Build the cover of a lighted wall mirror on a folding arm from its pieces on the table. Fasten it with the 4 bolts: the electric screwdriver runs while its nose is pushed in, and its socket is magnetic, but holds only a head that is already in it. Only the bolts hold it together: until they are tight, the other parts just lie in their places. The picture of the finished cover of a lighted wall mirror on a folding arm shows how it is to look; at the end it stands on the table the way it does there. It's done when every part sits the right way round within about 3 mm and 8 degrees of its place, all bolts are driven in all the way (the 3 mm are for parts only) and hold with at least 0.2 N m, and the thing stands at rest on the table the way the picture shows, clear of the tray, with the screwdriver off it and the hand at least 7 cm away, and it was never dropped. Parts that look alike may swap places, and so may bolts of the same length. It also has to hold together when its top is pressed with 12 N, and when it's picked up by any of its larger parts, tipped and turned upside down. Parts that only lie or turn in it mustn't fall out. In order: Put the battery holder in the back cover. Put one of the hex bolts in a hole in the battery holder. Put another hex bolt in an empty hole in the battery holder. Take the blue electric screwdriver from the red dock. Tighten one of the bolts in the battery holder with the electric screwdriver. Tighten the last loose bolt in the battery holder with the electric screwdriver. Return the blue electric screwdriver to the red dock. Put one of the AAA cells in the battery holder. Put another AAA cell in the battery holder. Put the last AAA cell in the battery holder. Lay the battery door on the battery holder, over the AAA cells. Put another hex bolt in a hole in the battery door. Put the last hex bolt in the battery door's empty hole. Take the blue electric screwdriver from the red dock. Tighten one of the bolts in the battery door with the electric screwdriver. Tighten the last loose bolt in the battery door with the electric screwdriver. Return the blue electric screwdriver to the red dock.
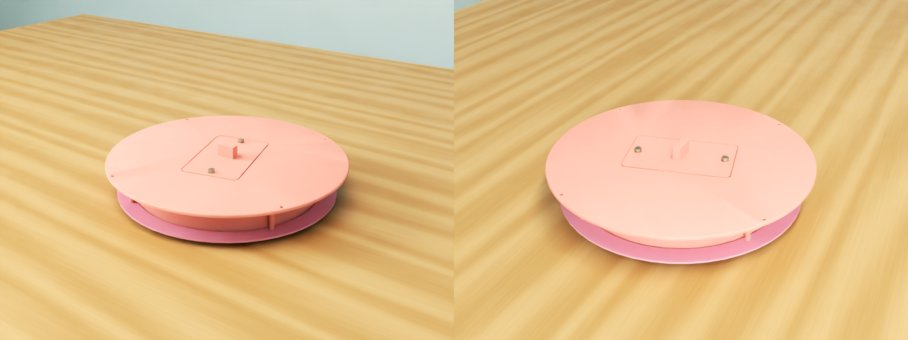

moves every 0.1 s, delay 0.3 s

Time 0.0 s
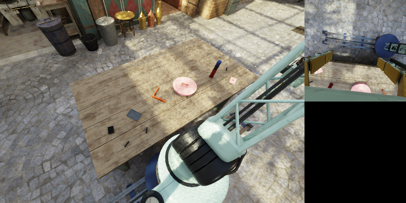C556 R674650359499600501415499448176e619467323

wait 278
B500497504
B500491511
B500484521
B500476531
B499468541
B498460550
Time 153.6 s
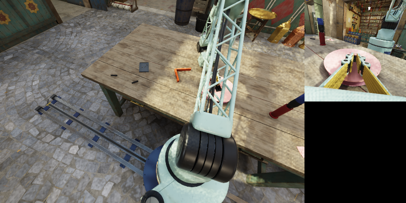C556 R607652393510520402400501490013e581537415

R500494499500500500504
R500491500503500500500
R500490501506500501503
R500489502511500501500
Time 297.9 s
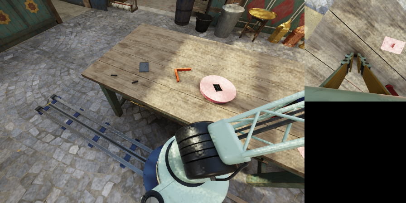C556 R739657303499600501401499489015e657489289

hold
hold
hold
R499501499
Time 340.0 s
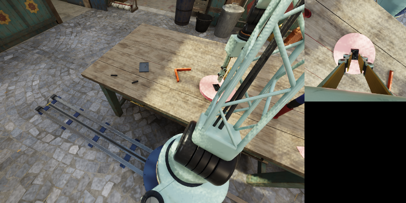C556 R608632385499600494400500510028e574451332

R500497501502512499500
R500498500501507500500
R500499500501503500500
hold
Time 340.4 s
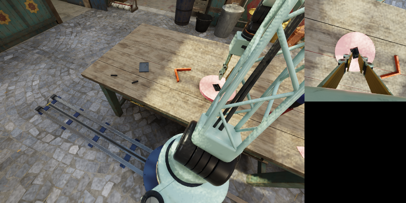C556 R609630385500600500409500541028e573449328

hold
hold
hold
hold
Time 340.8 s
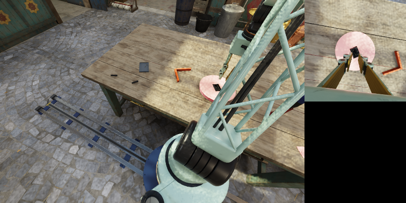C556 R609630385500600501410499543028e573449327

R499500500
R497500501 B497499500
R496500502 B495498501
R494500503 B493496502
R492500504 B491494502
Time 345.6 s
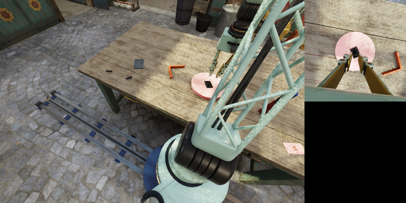C556 R595630392500600501410500545028e566449331

R477492509498495495503
R469493512498494494497
R463495516497493494500
R459496516497493493495
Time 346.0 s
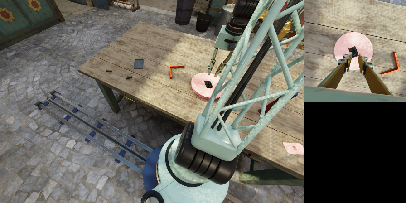C556 R590627394504600499409504541031e561448330

R456498517497492493500
R455498517497492493500
R456499517498492493500
R456501517498492493500
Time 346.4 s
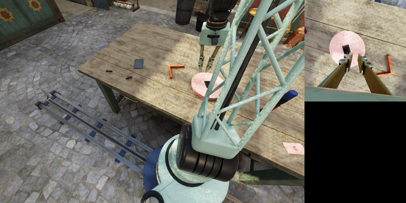C556 R574625401516599496406516531024e548448334

R455503517498491493497
R455506519498491493500
R454507519499491493500
R454509519499491492500
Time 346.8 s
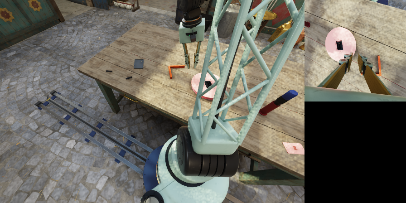C556 R555625408529596495406529519021e534450341

R454510517499491492497
R452512518500491492500
R452512517500491492500
R453513518500491492500
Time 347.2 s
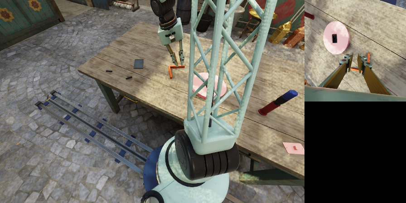C556 R534629416543590498410543505018e518456350

R454514518501491492500
R455515518501491492500
R455516517502490491503
R455518518502490491503
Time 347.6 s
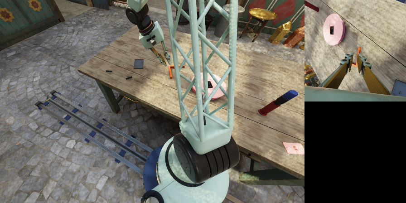C556 R516633423553585503415553495018e499465358

R453519518502490492496
R455520518503491492500
R457521516503490492500
R458521516503490492500
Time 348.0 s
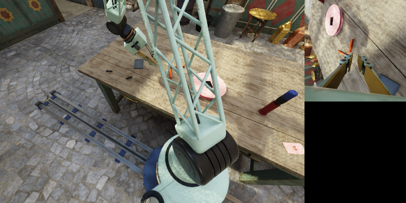C556 R497640430563577512424564485020e479477364

R463520514503491492500
R469517512503492494500
R477514509503494496500
R485508506503495498500
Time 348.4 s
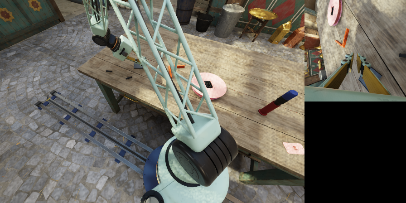C556 R480648436570568522435573479014e460492368

R491506504502497499500
hold
R500501501500499500500
hold
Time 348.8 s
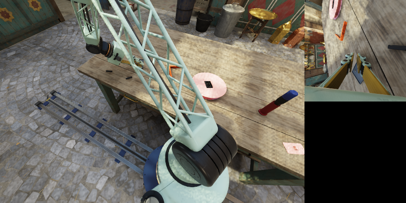C556 R472653439571564529440577477014e452499369

R500500500
hold
hold
hold
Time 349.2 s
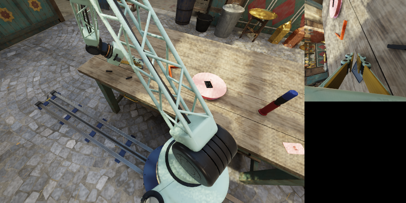C556 R472653439571564529441577477014e452499368

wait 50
R499498499500500501500
R498495498499500503500
R495491495497500507500
R491488492495499512500
R486485487494499516500
R481483483492499521500
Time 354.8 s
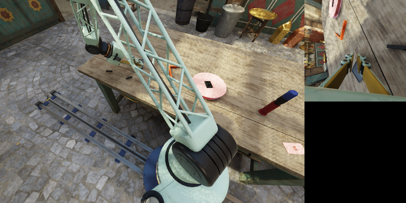C556 R472652439570566529439575476014e455495367

R476487479490499524500
R474493476488499527500
R473504475488498527500
R475512478488499527500
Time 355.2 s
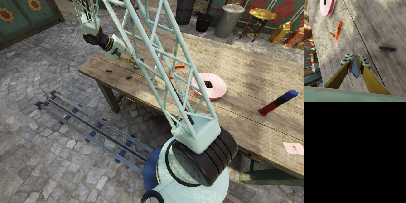C556 R465646433552582523424557469014e467479358

R478517482489499524500
R483518487490499521500
R487515491492499517500
R493511495494500512500
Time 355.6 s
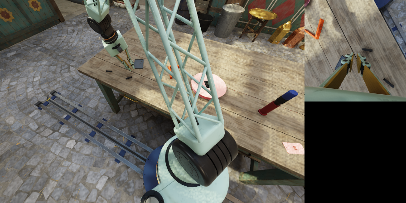C556 R454649422518598509411520460014e478472356

R497507497496500508500
hold
hold
R499500500
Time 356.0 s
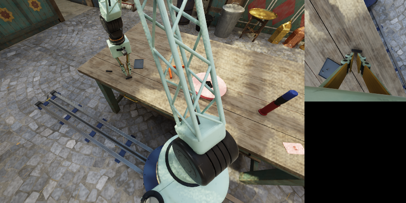C556 R450654419502600502409502458014e483473360

hold
hold
hold
hold
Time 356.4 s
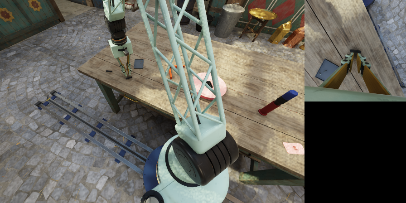C556 R450654419500600501409500458014e483473361

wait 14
R501500498
R503501495
R505501492
R507502488
R507503486
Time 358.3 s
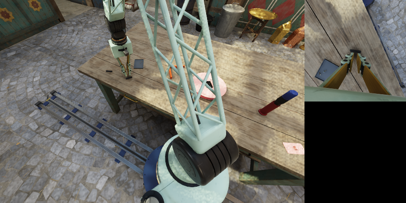C556 R450655418500600501409500458014e484473361

R505504489
R503505493
R502505497
hold
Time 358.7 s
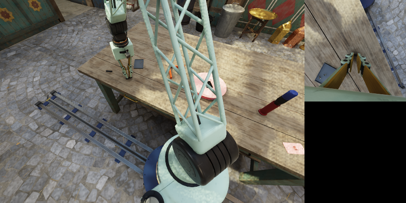C556 R453656413500600501409500458014e484471359

R500501500
hold
hold
hold
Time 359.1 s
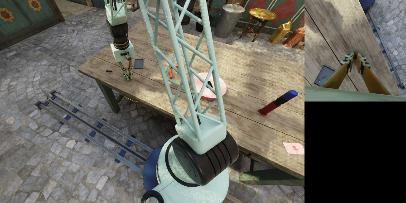C556 R453657412500600501409500458014e484471359

hold
hold
R499502501
R498502503
R497502506
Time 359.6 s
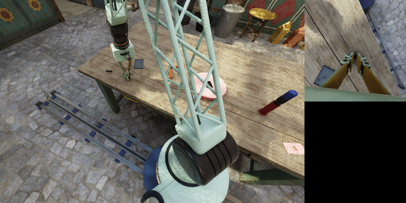C556 R453657412500600501409500458014e484471359

R496501509
R495501510
R495501510
R495501510
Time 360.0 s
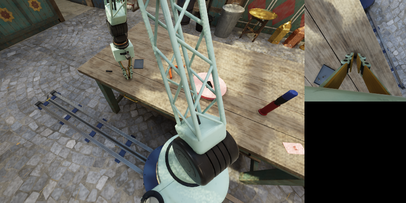C556 R452657414500600501409500458014e484472360

R496501510
R498501507
R499501505
R499501503
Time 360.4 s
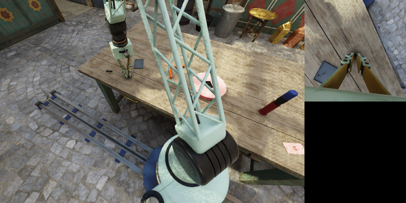C556 R450657418500600500409500458014e483474362

hold
hold
R500500500
R499497502
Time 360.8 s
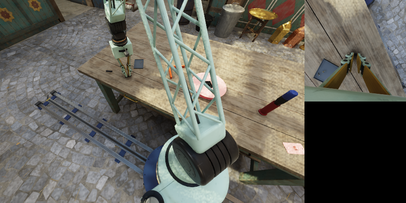C556 R450657420500600500409500458014e483475363

R498494504
R497493507
R496495509
R497498507
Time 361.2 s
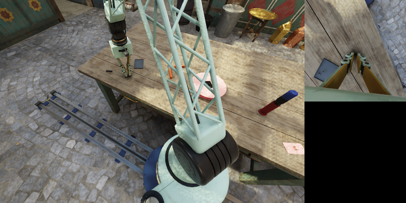C556 R449656421500600501409500458014e483474363

hold
hold
hold
hold
